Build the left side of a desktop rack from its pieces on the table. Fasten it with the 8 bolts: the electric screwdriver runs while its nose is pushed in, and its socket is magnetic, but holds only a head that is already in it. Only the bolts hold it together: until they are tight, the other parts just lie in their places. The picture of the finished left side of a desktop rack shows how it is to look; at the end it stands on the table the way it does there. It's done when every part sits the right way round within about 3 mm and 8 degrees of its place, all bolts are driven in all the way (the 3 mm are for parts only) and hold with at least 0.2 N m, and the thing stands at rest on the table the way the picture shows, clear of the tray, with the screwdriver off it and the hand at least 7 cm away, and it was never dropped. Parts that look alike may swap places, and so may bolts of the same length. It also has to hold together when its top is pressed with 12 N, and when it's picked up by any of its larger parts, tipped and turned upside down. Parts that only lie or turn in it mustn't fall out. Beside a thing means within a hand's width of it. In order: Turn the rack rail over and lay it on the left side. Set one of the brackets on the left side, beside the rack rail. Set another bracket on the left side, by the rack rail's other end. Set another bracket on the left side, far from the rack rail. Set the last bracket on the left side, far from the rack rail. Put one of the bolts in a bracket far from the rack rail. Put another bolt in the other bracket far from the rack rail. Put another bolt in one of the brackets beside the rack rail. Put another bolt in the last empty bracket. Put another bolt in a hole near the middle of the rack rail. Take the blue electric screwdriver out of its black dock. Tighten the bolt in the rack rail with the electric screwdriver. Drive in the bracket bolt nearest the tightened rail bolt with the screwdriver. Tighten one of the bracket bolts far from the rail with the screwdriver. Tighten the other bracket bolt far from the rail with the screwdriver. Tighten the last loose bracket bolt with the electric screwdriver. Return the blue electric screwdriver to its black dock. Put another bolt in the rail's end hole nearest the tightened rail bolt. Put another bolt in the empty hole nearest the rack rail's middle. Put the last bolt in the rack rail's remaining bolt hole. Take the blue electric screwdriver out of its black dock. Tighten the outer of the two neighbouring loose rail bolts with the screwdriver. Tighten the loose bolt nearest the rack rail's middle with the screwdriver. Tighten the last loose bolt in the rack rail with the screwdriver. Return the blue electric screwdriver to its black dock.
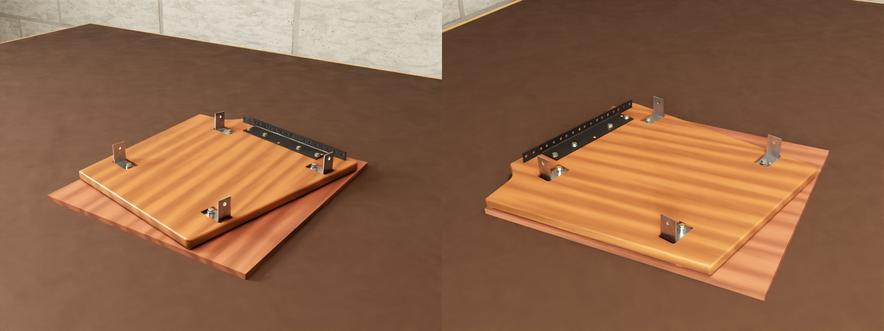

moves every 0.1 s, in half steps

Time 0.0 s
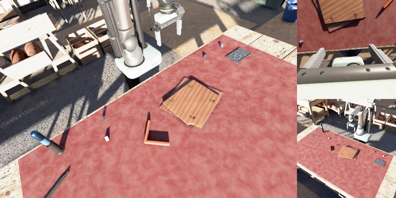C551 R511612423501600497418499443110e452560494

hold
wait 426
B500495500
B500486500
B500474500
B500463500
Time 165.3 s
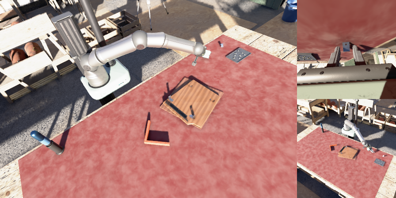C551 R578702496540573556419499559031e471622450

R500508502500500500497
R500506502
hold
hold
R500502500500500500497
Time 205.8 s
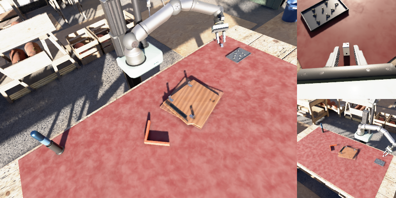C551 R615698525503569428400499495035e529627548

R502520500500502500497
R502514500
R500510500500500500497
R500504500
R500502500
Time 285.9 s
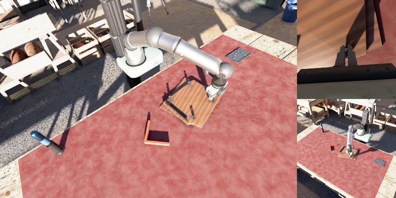C551 R562698397493599513582499557006e493612433

R500506500
hold
R500502500
hold
hold
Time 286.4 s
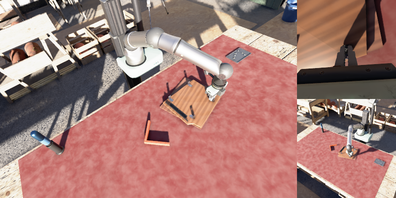C551 R562698397493599513582499557006e493612433

hold
hold
hold
hold
hold
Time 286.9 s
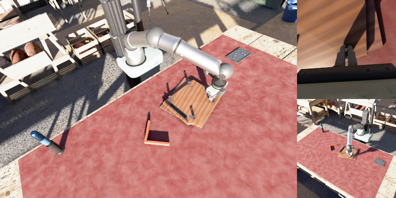C551 R562698397493599513582499557006e493612433

hold
hold
hold
hold
hold
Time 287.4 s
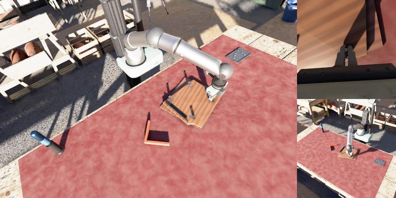C551 R562698397493599513582499557006e493612433

hold
hold
hold
hold
hold
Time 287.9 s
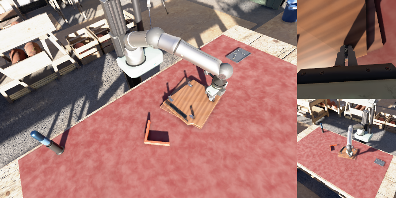C551 R562698397493599513582499557006e493612433

hold
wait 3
R500500500500500500504
hold
hold
hold
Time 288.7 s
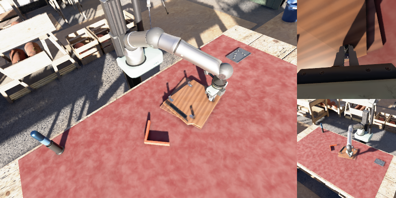C551 R562698397493599513582499557010e493612433

hold
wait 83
R500494500
R500476500
R507460507500498496500
R524452527499494490500
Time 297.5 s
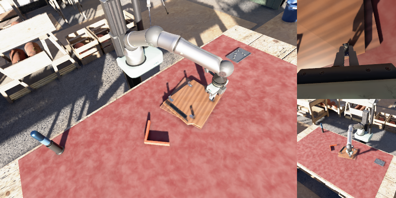C551 R563694397494599513582498557010e493610434

R540458549498488484500
R554474564497484478500
R559490569495482476500
R559496571495482474500
R562496575495482474500
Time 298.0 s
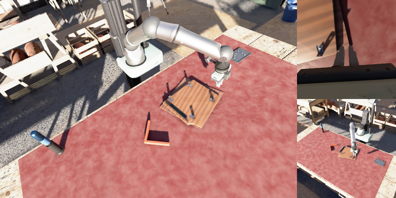C551 R577688414512599509571485569010e491600439

R562498575493482475500
R564500577493482475500
R564502575493482475500
R562504573491482475500
R558504573491482475500
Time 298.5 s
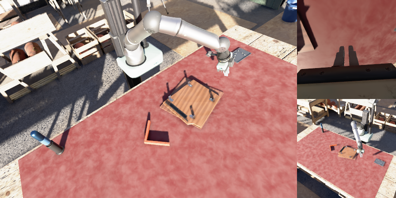C551 R594688434533594506553476581010e493597444

R556504574489482475500
R556506574487484475500
R558504577487484475500
R560496575487484475500
R562492575487484475500
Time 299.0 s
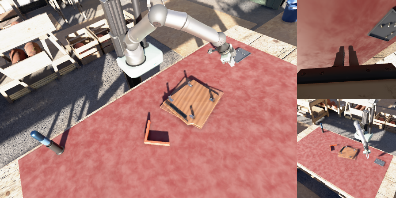C551 R611689455554584502533476591010e501594454

R562496577485484476500
R562500577485486476500
R560500573485488476500
R555500568483488478500
R552496564483488478500
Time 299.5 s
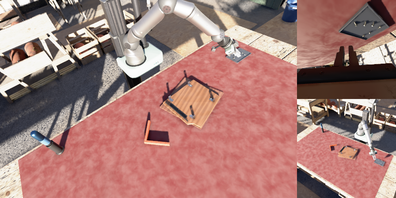C551 R627690475571571500516484598010e515591481

R552492562483490478500e546512643
R555496566483492478500
R557504565481492478500
R543524551484494482500
R526542529491498489500
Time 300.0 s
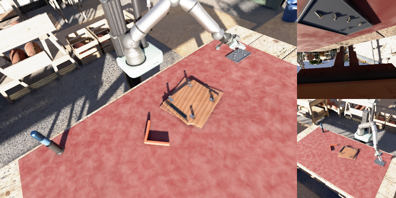C551 R642691492583556498505497600010e526600515

R511542511495500495500
R504532503
R500520502
R500512500
R498506500
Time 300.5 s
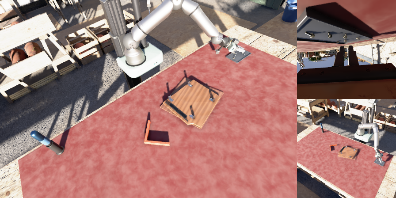C551 R643698494584553497504499600010e529607520

hold
hold
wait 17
R502504500500498500500
R502510500500494500500e505502477
R500512500500492500500
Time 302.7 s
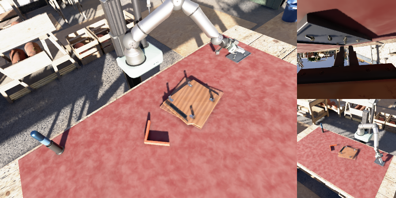C551 R643700494584554498502499600010e530607518

R500508498
R502508500
R502506500
R500504500
R500502500
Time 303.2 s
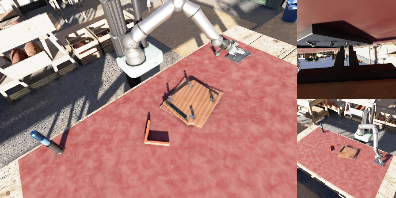C551 R644702494584553500500499600010e531608517

hold
R500500498500500500497
R500500500500500500507
R500500500500500500497
hold
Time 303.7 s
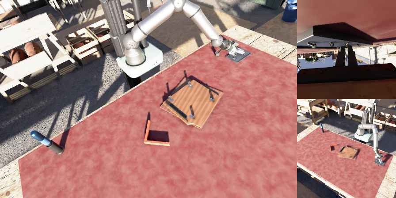C551 R644702494584554500500499600006e531608517

hold
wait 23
R500494500
R502478502
R498460498502500500500
R485444490508504503500
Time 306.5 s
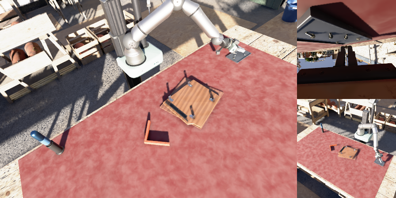C551 R643697494585553500500499600006e529605516

R469440480515510506500
R449464466524516511500
R434492456532518514500
R425500447534522514500
R423502447532522514500
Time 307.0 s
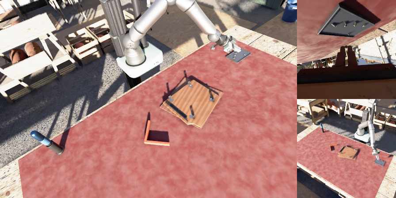C551 R629689484579561501517476596006e518590500

R425504449532522516500
R425504447532524516500
R425502447530526514500
R427502447530526514500
R427500447530526516500
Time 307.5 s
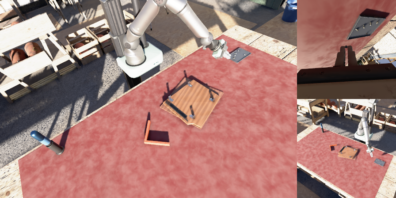C551 R608690470570571503543454578006e504582479

R425496449528528517500
R423496451528528515500
R424500453528528515500
R425500451526530515500e429506434
R428500453524530515500
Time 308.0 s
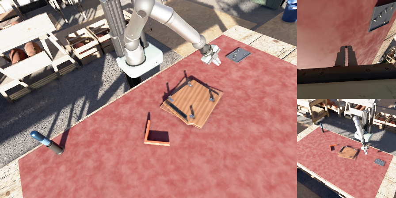C551 R587688457561579504568446549006e483581455

R427500449524530517500
R427502445524532517500
R425504449524532515500
R426504453522532515500
R427504451520534516500
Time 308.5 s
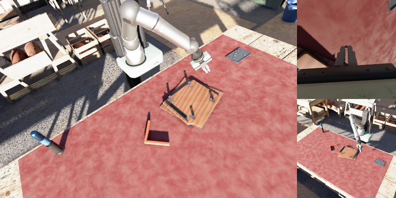C551 R567688443550587506585450514006e466582446

R428502453518534516500
R425502451518534516500
R423500451518534516500
R427500449516536516500
R429502448514536516500
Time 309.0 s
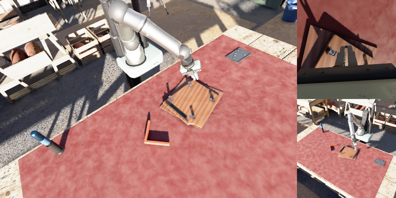C551 R547688430539592506590464476006e454580446

R427502451514536518500
R425500451514536516500
R425498449512536517500
R425498447510536517500
R425498447510538517500
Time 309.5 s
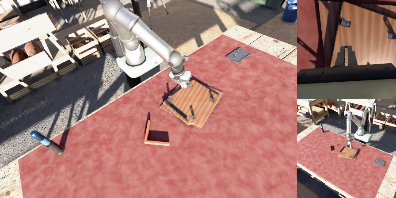C551 R527688415526596507580482442006e448578448

R423498447510538517500
R427498451508536517500
R436504458506534517500
R456524467504524514500
R473538479501514508500
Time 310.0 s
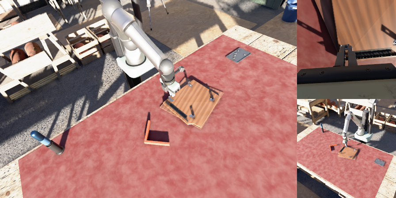C551 R509690403514599507559498419006e447579447

R489534489
R500520498
R502514500
hold
R500504500
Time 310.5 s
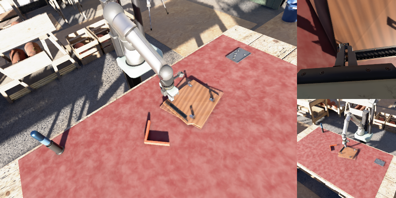C551 R508696401513599507557498418006e448581444

hold
hold
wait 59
R500502500
R500504498500500502500
R500504498
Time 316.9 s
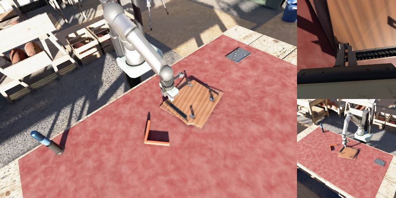C551 R508697401512599507557499418006e448581444

R502504500
R502504502
hold
R500504502
hold
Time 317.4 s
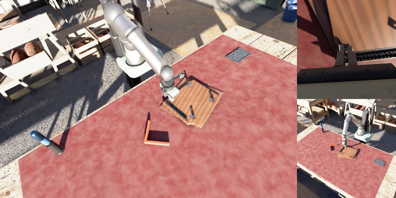C551 R508697401512599507557499418006e449582443

R500506502
hold
R500508500
R498510500
R498512500
hold
R498512500
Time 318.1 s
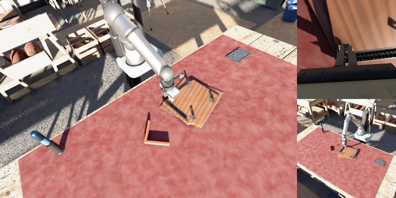C551 R508697401513599507557498418006e449582443

hold
hold
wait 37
R498508500
R498502498
R498496498
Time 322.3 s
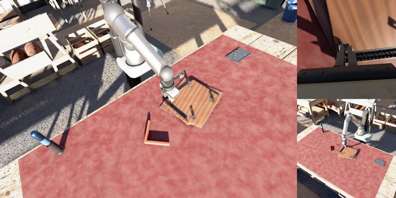C551 R508697401512599507557499418006e448582443

R498496498498500500500
R498498498
hold
hold
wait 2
R502502502
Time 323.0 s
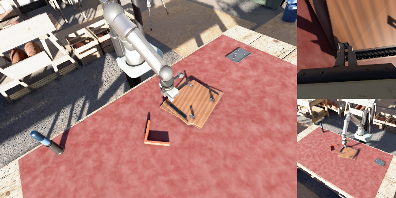C551 R508697401512599506557498418006e448581444

R502504502
hold
R498504500
hold
R500504502
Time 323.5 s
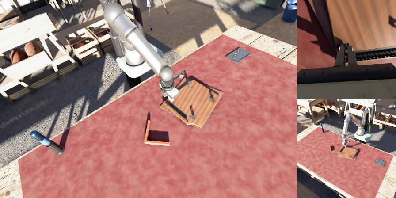C551 R508698401512599506557498418006e449582444

hold
R500502500
hold
R500502500
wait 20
R500500500500500500504
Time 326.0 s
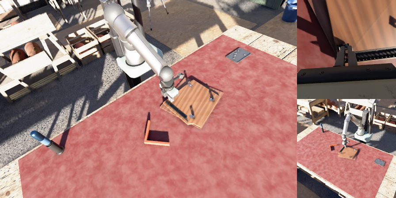C551 R508698401512599506557498418006e449582443

hold
hold
hold
hold
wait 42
R500496500
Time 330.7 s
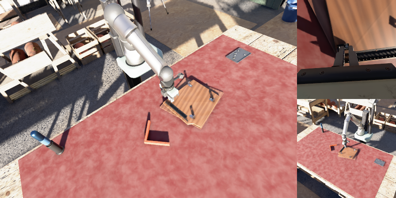C551 R508698401512599506557498418010e449582443

R502482500
R508468503500498498500
R526458517497488494500
R548458528495478491500
R565474538490470487500
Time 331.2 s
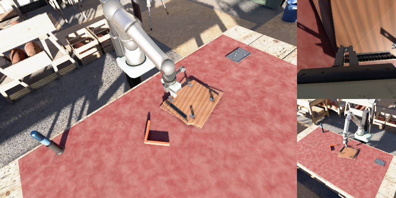C551 R513689404516599505564494423010e448578448

R574494545490466483500
R577502549490464483500
R574502547488464485500
R579500549486464486500
R581500550484466484500
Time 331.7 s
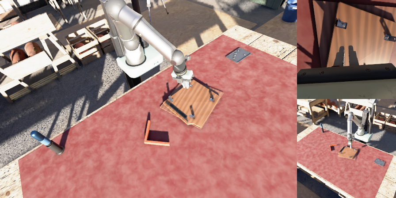C551 R534689418529596502583476450010e453578449

R581504550484466484500
R577504551484466486500
R579502551482466486500
R581498552480466486500
R579496551480466486500
